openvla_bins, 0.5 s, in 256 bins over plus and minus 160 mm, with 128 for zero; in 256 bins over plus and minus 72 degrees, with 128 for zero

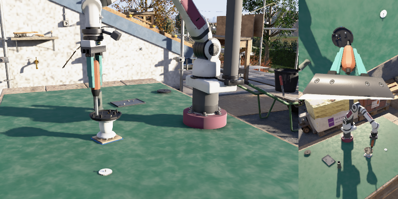R -174 -54 1016, 0 97 24, -44 22 -87, 29. Camera 391, -1 -97 -24

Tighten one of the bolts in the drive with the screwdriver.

128 128 128 128 128 128 0
